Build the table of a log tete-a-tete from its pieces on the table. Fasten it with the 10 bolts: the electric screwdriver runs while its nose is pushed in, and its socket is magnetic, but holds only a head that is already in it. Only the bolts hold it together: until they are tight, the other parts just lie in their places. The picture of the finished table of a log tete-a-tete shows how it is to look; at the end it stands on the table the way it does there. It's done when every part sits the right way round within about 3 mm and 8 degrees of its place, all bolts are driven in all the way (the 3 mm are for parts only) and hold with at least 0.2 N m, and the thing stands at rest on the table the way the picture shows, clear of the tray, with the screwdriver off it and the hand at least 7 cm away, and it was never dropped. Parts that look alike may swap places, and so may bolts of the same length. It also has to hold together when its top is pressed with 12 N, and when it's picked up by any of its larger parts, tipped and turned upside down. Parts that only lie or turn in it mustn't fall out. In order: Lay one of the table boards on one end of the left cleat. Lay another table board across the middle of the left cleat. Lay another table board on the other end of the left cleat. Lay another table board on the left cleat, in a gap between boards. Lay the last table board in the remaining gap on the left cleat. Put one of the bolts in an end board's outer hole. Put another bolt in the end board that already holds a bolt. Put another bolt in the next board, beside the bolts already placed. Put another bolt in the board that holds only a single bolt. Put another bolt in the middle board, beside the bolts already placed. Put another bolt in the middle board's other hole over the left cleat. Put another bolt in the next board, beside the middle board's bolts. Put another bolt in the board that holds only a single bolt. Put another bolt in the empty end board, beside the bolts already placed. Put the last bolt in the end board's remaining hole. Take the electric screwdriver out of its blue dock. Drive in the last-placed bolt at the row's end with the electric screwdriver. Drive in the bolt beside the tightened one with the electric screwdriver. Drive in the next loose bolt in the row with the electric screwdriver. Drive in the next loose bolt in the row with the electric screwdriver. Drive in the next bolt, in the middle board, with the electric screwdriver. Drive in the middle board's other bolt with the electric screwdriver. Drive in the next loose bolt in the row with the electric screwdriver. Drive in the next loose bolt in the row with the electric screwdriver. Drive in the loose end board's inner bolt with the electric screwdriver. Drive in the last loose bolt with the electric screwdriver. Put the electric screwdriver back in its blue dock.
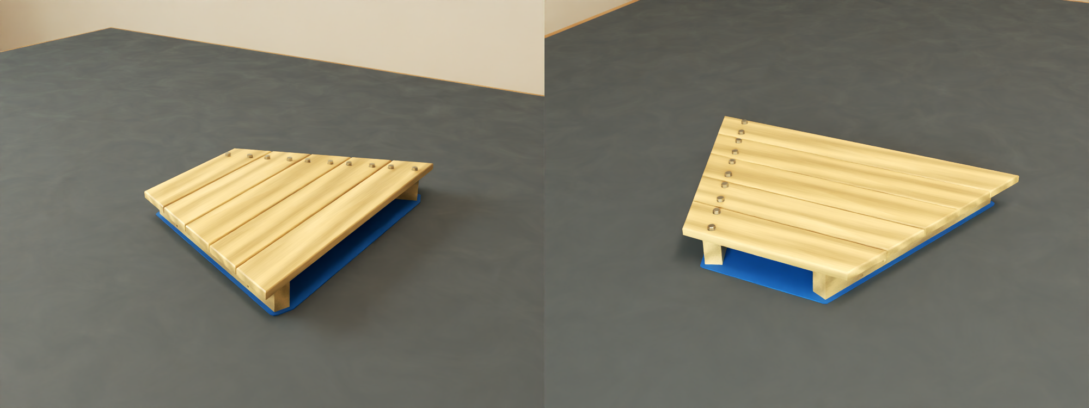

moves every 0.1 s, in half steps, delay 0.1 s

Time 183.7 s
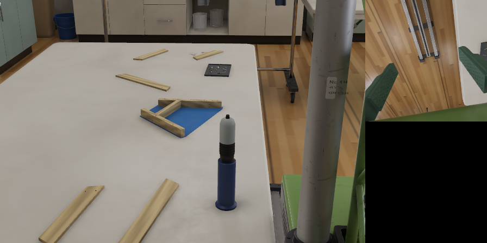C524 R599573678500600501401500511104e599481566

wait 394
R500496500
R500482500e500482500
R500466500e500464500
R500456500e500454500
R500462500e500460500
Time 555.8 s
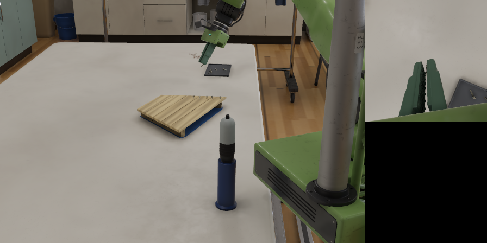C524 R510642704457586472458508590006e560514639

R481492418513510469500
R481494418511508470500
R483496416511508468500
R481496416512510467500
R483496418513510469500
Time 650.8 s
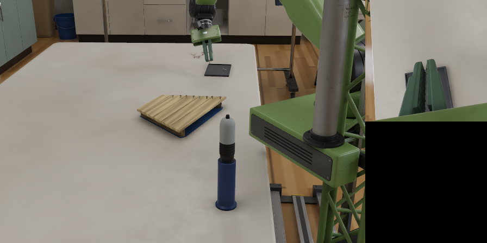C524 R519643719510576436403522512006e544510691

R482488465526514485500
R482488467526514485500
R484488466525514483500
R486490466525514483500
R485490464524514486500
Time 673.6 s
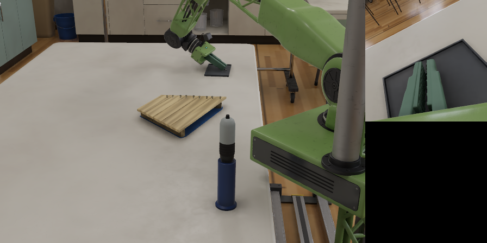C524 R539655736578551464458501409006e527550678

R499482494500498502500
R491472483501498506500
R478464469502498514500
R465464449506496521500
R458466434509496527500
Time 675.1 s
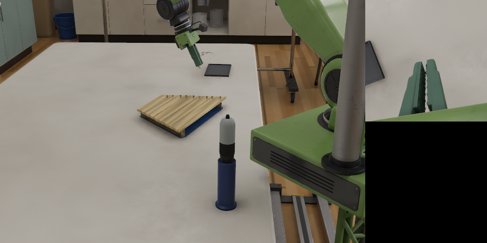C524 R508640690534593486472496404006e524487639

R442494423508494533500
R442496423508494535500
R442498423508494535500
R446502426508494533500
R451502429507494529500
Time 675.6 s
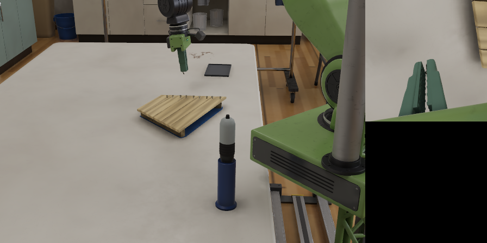C524 R494639671508600494479496402006e524476628

R458504436507496527500
R464502447506496523500
R470502459503496518500
R474502466502496514500
R476504470502498514500
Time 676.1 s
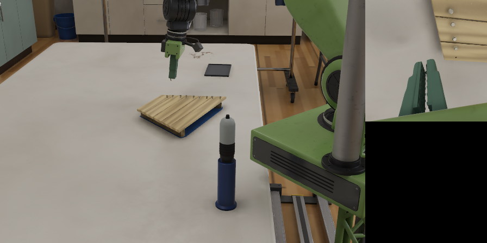C524 R484639655486599500483498401006e522471619

R481502473502498512500
R482502479504498509500
R484502478503498508500
R486504480501498508500
R489504482501498508500
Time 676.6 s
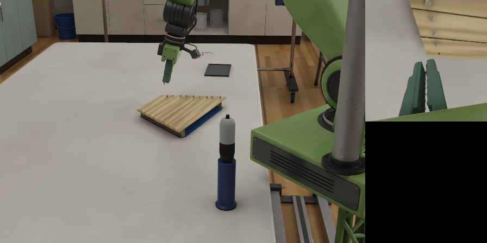C524 R478640648476597503486499401006e519470616

R489506482501498508500
R487508484501500508500
R490512488501500506500
R492514491501498504500
R497514494
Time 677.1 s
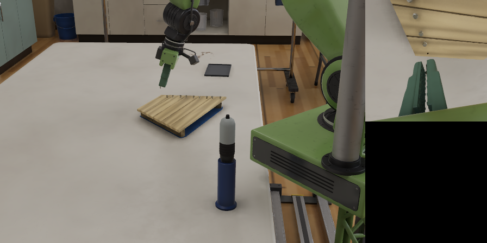C524 R476642644471595504486500401006e517471616

R500512498500500502500
hold
hold
hold
hold
hold
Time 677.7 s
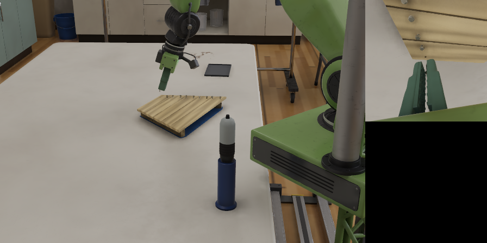C524 R475644643469595504487500401006e516473617

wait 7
R500502500
R500510500
R498520500
R498522500
R500518500
R500512500
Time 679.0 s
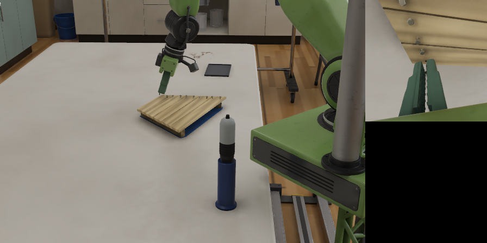C524 R475648643469595504487500401006e514476619

hold
R500502500
hold
hold
R502500500
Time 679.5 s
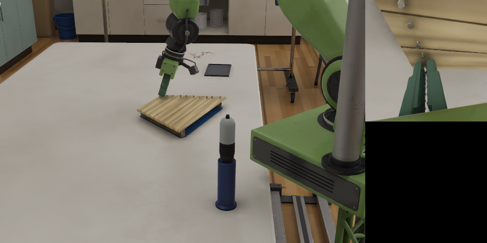C524 R475649643469595504487500401006e513477620

hold
R500500502
hold
R498500500
R498502500
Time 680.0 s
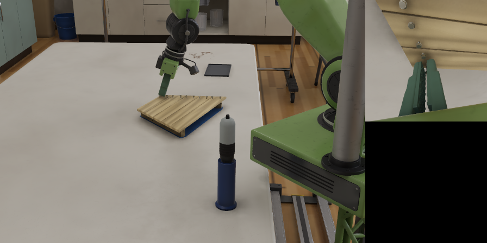C524 R475649643469595504487500401006e514477620

hold
hold
hold
hold
hold
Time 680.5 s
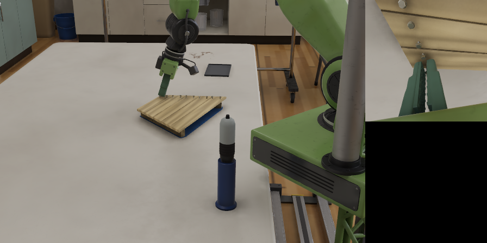C524 R475650643469595504487500401006e513477620

hold
hold
hold
hold
hold
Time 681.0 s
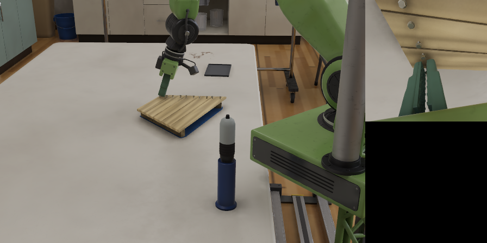C524 R475650643469595504487500401006e513477620

hold
hold
hold
hold
hold
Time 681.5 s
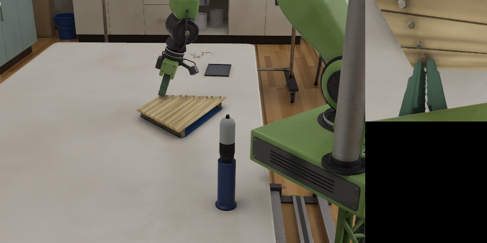C524 R475650643469595504487500401006e513477620

hold
hold
hold
hold
hold
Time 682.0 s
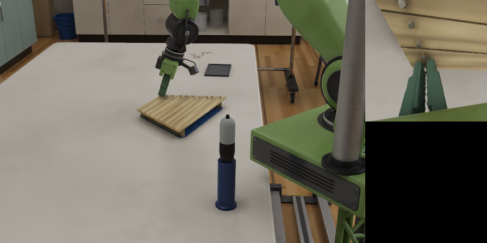C524 R475650643469595504487500401006e513477620

hold
hold
hold
hold
hold
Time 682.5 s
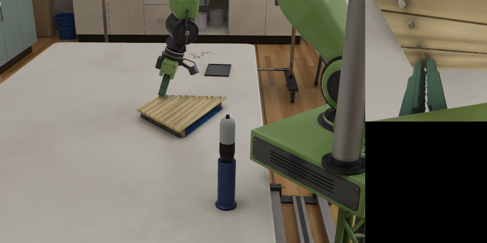C524 R475650643469595504487500401006e513477620

hold
hold
hold
hold
hold
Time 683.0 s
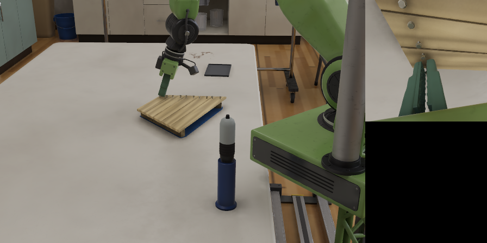C524 R475650643469595504487500401006e513477620

hold
hold
hold
hold
hold
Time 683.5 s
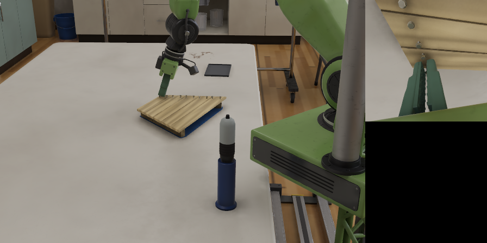C524 R475650643469595504487500401006e513477620

hold
hold
hold
hold
hold
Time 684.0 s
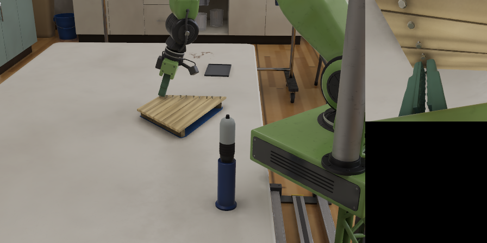C524 R475650643469595504487500401006e513477620

hold
hold
hold
hold
hold
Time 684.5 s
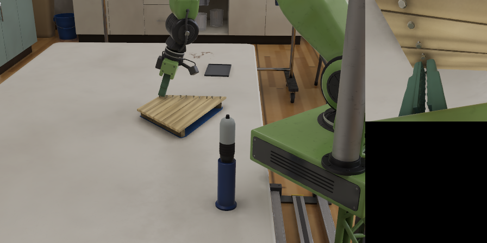C524 R475650643469595504487500401006e513477620

hold
hold
hold
hold
hold
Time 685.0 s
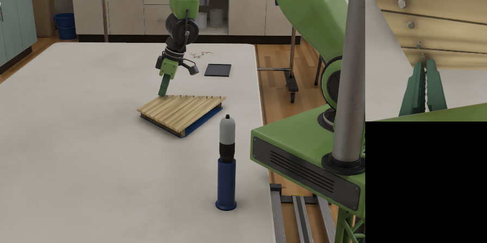C524 R475650643469595504487500401006e513477620

hold
hold
hold
hold
hold
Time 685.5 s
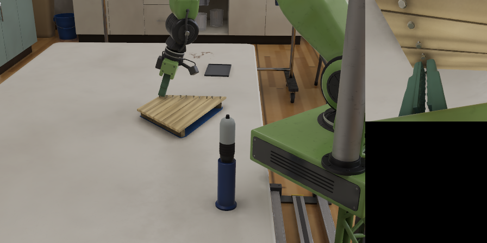C524 R475650643469595504487500401006e513477620

R500500500
hold
hold
hold
hold
R500500500500500500515
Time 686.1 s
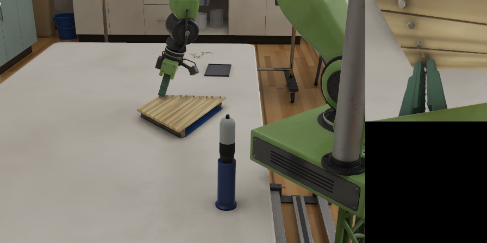C524 R475650643469595504487500401006e513477620

R500500500500500500505
hold
hold
hold
R500494498
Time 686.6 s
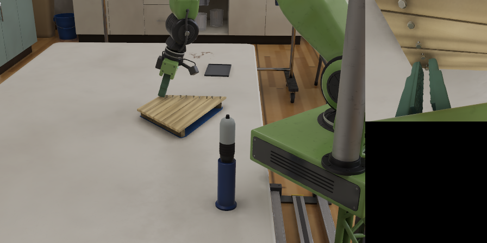C524 R475650643469595504487500401011e513477620

R500486498
R500474500502498500500
R500468500502496498500
R498460498500492498500
R495458497500488498500
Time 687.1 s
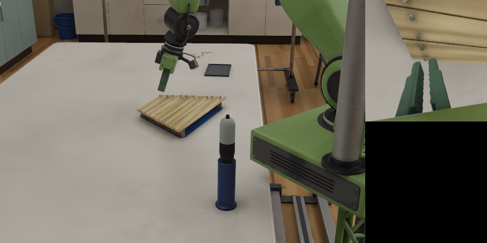C524 R475642643470595503490500400011e517472616

R495460495500486498500
R491460495500484498500
R489458496500480498500
R487454494502478498540
R489448494502478498540
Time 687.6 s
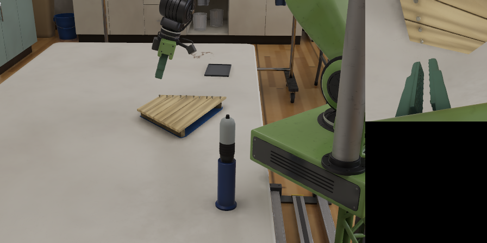C524 R473632642471596499504501400011e520466611

R489444494502476498539
R489438494502472498500
R486434492501470496500
R486432490499470496500
R484436491499470496500
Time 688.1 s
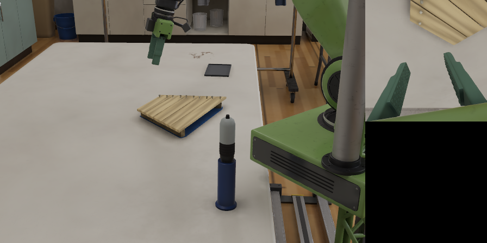C524 R469616640475597494528502404056e526457601

R484436491502468498500
R484436491502468498500
R484436491502470498500
R484438491501470496500
R486442492499472496500
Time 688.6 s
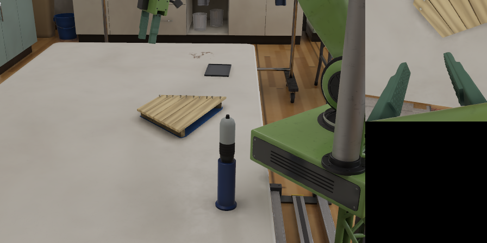C524 R465597637481597488557501418056e532449591

R489448494500476498500
R491464495500482498500
R493476495500488498500
R495490497500494500500
R498496498
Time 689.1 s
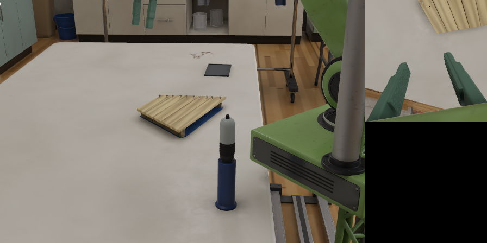C524 R463589636484598486568500427056e534447587

hold
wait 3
B499501500
B497504498
B492507496
B487511494
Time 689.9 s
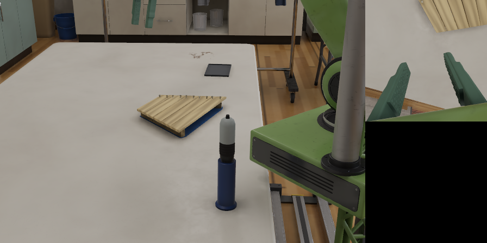C524 R463589635484598486568501427056e534447587

B483515492
B478519489
B474522487
B470526486
B466528485
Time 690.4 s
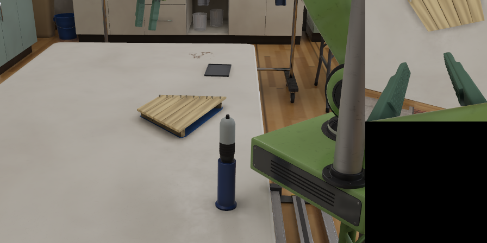C524 R467588626483598486565501424056e535447576

B462531482
B459533480
B454535479
B451537478
B447538477
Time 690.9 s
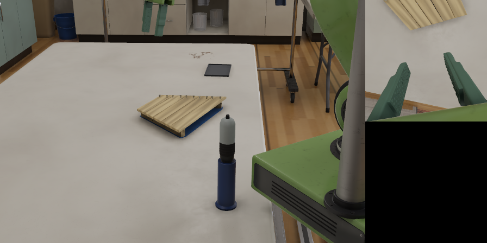C524 R474588605482598488559501419056e538447549

B444538476
B442540475
B439540474
B437539474
B436538473
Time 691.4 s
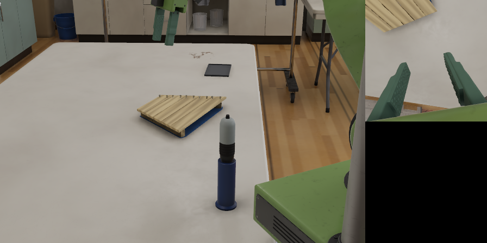C524 R482589582481598489552500415056e541447523

B434537473
B433536473
B433534473
B434532474
B435531474
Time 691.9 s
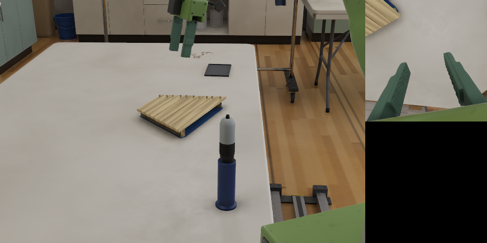C524 R495588550480598491542501409056e547447482

B435529475
B437526476
B439524477
B442522478
B445520479
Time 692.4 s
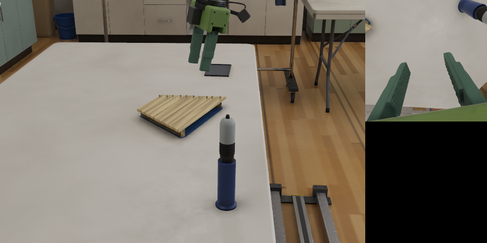C524 R505589525480598493535501406056e551447456

B449517480
B453515482
B458513484
B462511485
B467509487
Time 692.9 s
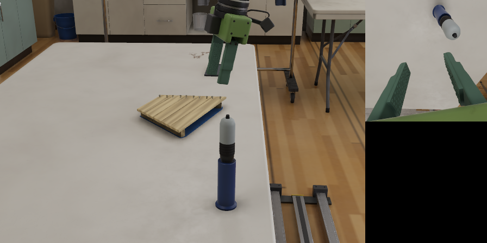C524 R513588503479598494529501404056e555447430

B472508489
B477506492
B483504494
B488503496
B494501497
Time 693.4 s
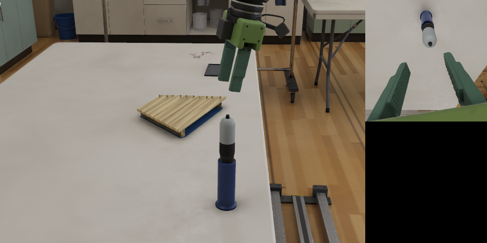C524 R518588493479598495525501403056e557447417

hold
hold
hold
hold
hold
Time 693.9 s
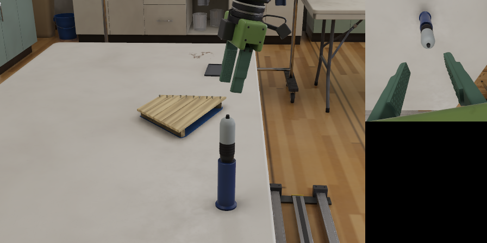C524 R519588492479598495525501403056e558447416

hold
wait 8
R500502500502498498500
R500504498501496496500
R498506498503494491500
R500508498502492489500
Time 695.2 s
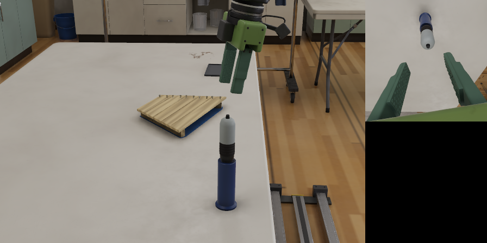C524 R519589492483598496528501404056e556447416

R499510496504490487500
R499512496504488487500
R497512494504488487500
R497516496504490487500
R499520496504492489500
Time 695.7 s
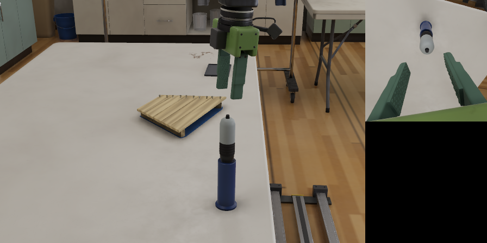C524 R518592491493600497536500407056e553448416

R497526496505494491500
R500528498503496493500
R500526498501496496500
R502522500500498498500
R500512500
